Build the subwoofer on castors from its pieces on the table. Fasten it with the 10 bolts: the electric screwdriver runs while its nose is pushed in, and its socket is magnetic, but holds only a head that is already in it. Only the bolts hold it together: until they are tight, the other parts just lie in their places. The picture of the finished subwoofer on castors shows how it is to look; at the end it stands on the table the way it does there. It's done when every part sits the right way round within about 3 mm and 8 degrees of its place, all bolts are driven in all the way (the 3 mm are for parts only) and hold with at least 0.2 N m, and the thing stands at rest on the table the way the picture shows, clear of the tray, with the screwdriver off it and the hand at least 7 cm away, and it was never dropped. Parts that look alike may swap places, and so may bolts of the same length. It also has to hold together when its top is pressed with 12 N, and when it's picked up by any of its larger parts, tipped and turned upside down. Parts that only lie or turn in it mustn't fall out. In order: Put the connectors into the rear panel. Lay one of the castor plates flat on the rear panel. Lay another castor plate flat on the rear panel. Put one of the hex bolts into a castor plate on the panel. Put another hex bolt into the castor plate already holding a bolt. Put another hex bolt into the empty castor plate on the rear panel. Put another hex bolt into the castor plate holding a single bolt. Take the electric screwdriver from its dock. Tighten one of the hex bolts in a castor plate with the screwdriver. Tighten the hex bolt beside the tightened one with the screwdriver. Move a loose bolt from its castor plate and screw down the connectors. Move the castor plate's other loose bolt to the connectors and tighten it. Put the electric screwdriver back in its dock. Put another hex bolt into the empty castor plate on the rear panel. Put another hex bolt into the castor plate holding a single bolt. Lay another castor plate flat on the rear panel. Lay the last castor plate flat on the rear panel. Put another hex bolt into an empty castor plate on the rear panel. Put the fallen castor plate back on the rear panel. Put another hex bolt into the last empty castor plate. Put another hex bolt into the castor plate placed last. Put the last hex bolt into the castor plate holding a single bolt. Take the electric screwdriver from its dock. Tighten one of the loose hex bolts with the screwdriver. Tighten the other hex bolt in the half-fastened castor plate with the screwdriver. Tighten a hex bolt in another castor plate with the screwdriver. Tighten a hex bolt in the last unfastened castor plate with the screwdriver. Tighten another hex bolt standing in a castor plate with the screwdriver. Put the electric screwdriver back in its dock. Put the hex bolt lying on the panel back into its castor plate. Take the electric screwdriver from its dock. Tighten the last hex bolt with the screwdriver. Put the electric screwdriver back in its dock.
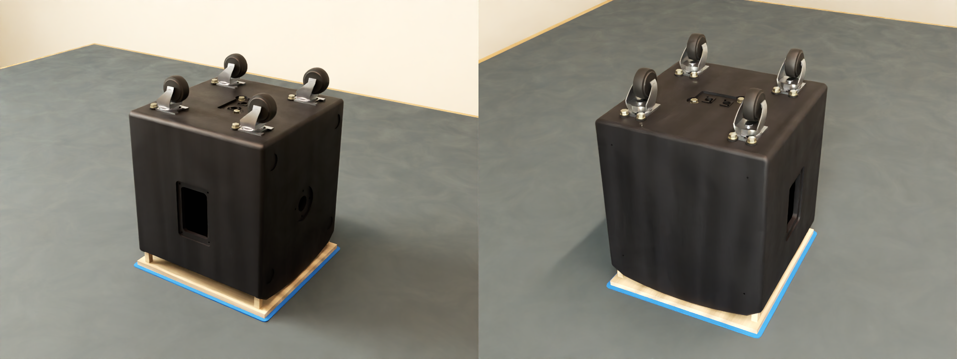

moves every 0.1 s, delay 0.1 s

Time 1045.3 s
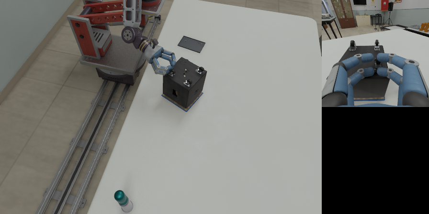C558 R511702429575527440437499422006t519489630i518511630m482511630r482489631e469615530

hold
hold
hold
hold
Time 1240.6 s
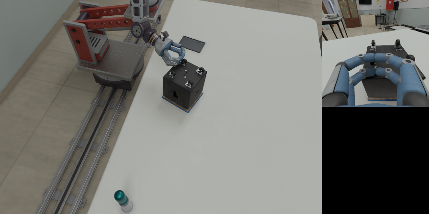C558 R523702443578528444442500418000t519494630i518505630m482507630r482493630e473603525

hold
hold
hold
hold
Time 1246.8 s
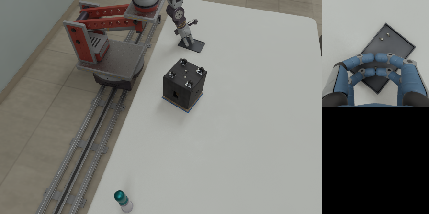C558 R541749528539591510526499403003t519490630i518509630m482509630r482491630e506599539

hold
Rm500502501
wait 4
Rr500498501
hold
hold
Rm500502501
hold
hold
hold
Rr500499502
hold
Rm500501501
hold
R500501500
hold
hold
hold
Rm500500501
hold
hold
hold
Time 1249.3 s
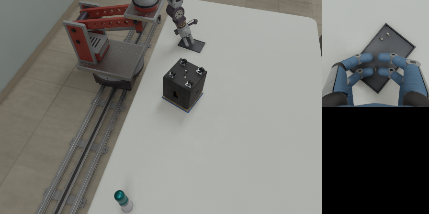C558 R541749528539591509526499403010t519487631i518513630m482513631r482487631e506599540

Rr500499501
hold
Rm500499500
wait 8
Rm500501500
Rr500498500
hold
hold
hold
Rr500499501
hold
R500498500
R500495500
R501490500r500500501
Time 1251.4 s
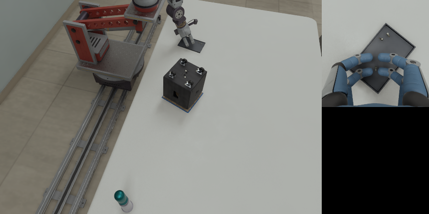C558 R541748528539591510526499403010t519487631i518513630m482513631r482486631e506599540

R501485500r500501500
R500484500
R499487500
R500492500
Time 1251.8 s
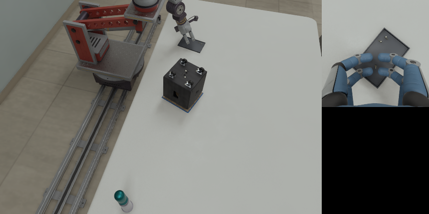C558 R541743528540591509526499403010t519487631i518513630m482513631r482486631e503595544

hold
R500500500
hold
hold
hold
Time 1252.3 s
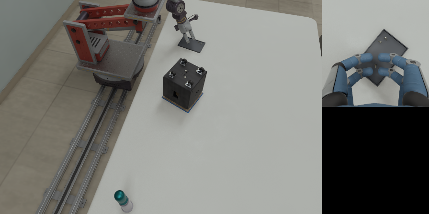C558 R541741528540591510526499403010t519487631i518513630m482513631r482486631e502594546

B500505500
B500515500
B500527500
B499538500
B499548500
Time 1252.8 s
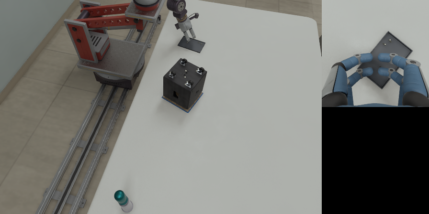C558 R543741533540591510526499403010t519487631i518513630m482513631r482486631e503594551

B499556500
B499562501
B499566501
B499569500
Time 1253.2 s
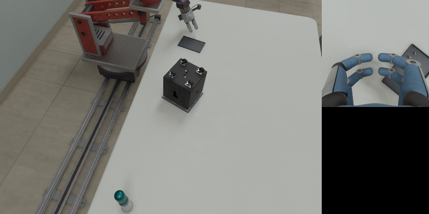C558 R548741555540591510526499403010t519487631i518513630m482513631r482486631e509594573

B499569500
B499567500
B499563501
B499557500
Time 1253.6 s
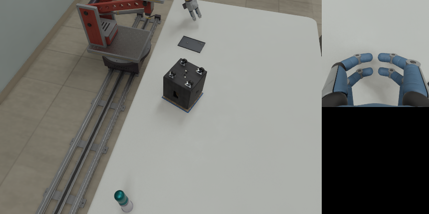C558 R556741583539591510526499403010t519487631i518513630m482513631r482486631e516594601

B499549500
B499540500
B500530500
B500518500
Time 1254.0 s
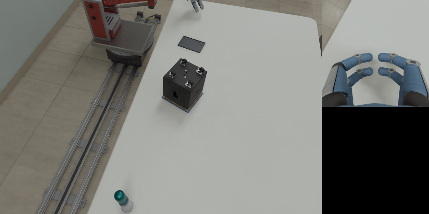C558 R561741603539591509526499403010t519487631i518513630m482513631r482486631e521594621

hold
hold
hold
hold
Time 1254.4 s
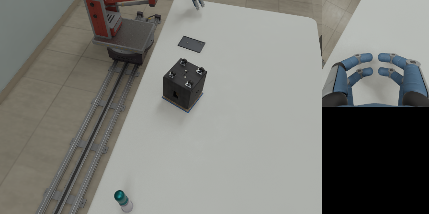C558 R562741608539591510526499403010t519487631i518513630m482513631r482486631e523594626

hold
hold
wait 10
R500500499500499500500t500497500i500502500m500502500r500498500
R499499495499497500500t500494500i500506500m500506500r500495500
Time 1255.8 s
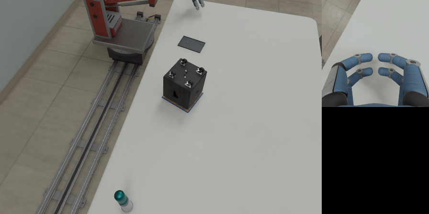C558 R562741608539591510526499403010t519487631i518513630m482513631r482486631e523594626

R498499490499494500500t500490500i500509500m500509500r500491500
R497497481497489501500t500489500i500511500m500511500r500489500
R495495473496484502500t500489500i500512500m500511500r500488500
R494494466495479502500t500489502i500512501m500512501r500488501
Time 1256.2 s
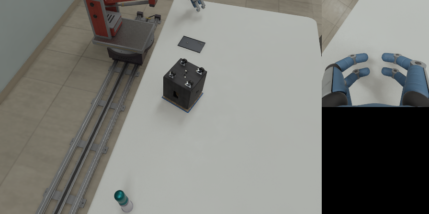C558 R561740602537592511538496407031t519476631i518523630m482523631r482477631e521594624

R494495461494476502500t500489506i500512506m500512506r500488506
R494495457494474502500t500489510i500509509m500510509r500488510
R493495456494473502500t500489512i500510513m500512513r500490512
R493496459494473502500t500489510i500511511m500507509r500489510
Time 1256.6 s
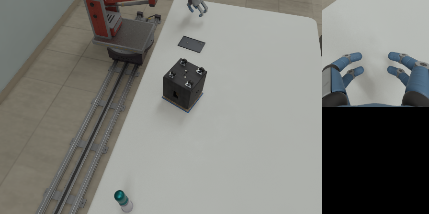C558 R558738586530594516567491427059t519462639i518537638m482537638r482462639e519597619

R494497462493474502500t500489506i500512507m500512507r500489506
R496497460493474502500t500489502i500512503m500511503r500489503
R496497458493473502500t500489500i500511501m500513502r500489501
R496498460494474502500t500489499i500511500m500512500r500489500
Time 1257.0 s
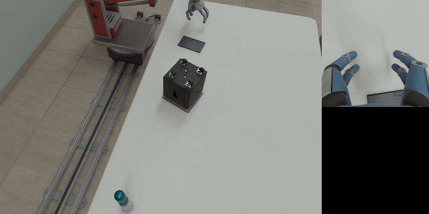C558 R556737569521596517590488459087t519448647i518551647m482551647r482449647e519601613

R495499463494475502500t500489500i500511500m500512500r500488500
R495499463493475502500i500512499m500512499r500488499
R496498462493474502500t499491501i500512500m500511500r500488500
R496498463494474502500t499492501i500511500m500510500r500490500
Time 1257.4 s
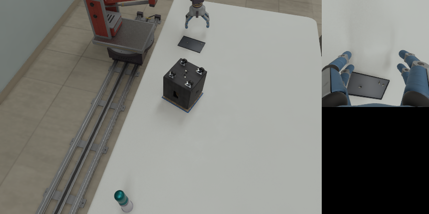C558 R553736552512598515599488496114t519436647i518565647m482565647r482434647e521607606

R495499464494474502500
R493498462493474502500t500495499m500503500
R493498461493473502500
R494499463493474502500
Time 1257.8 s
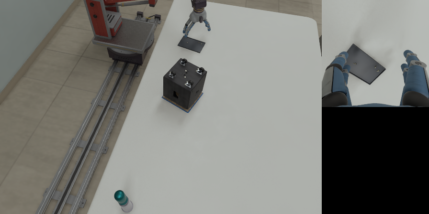C558 R551735536505599509594492535126t518427647i518574647m482574647r482426647e522613601

R496500469494476502500
R496501474494479502500
R495501478495483501500
R496501485497488501500
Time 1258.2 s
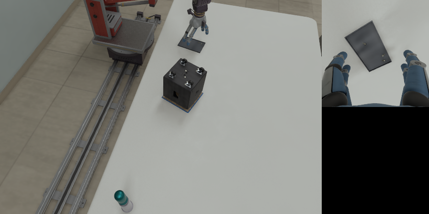C558 R549735524500600502577498564126t518426647i518574647m482574647r482426647e522619596

R498500491498493500500
hold
hold
hold
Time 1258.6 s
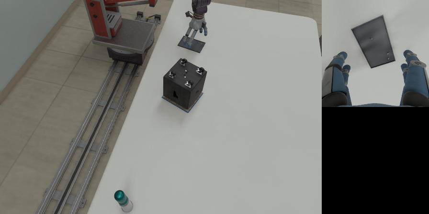C558 R548735520500600500571500571126t518426647i518574647m482574647r482426647e522621595

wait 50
R500498500
R500492501
R500482501
R500470500
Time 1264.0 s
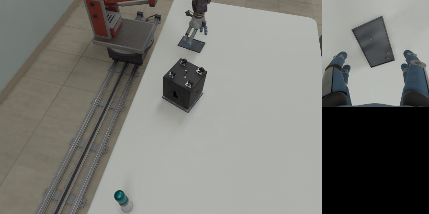C558 R548733520500600500571500570126t518426647i518574647m482574647r482426647e521620595

R500460500
R498453500
R497450501
R499449500
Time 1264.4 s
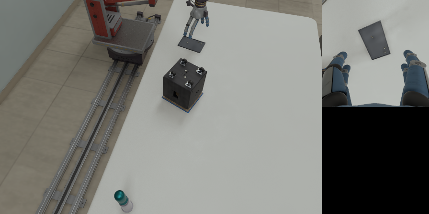C558 R548716521500600499571500570126t518426647i518574647m482574647r482426647e520613600

R501451499
R502455499
R502462499
R502472500
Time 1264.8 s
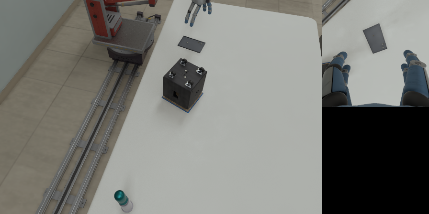C558 R548696520500600499571500570126t518426647i518574647m482574647r482426647e518607606

R502484500
R501494500
hold
hold
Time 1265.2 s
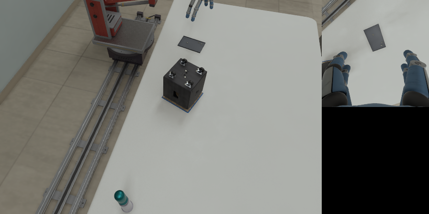C558 R549690520500600500571500570126t518426647i518574647m482574647r482426647e517606607

R500500500
hold
B500497500
B500490500
B500478500
B501466500
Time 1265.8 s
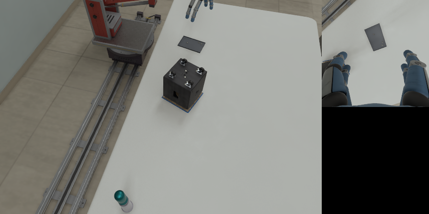C558 R548690518500600500571500570126t518426647i518574647m482574647r482426647e517606606

B501456500
B501447500
B501440500
B501435500
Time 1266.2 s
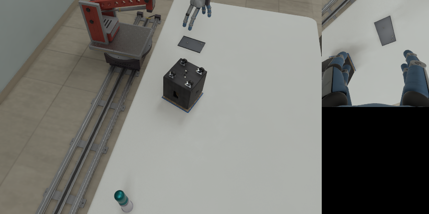C558 R543690499500600499571500570126t518426647i518574647m482574647r482426647e513605589

B501432500
B501431501
B501432501
B501436500
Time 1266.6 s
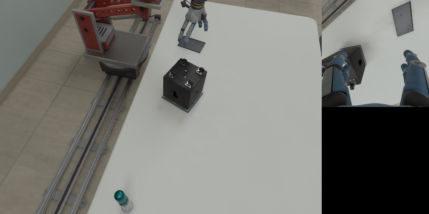C558 R536690472500600500571500570126t518426647i518574647m482574647r482426647e506606562

B501441500
B501448500
B500457500
B500467500
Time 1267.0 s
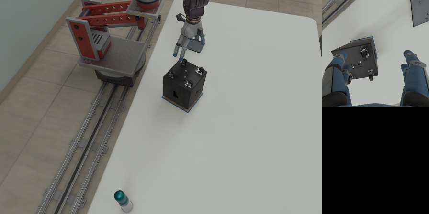C558 R530690449500600500571500570126t518426647i518574647m482574647r482426647e500606538

B501478500
B500490500
hold
hold
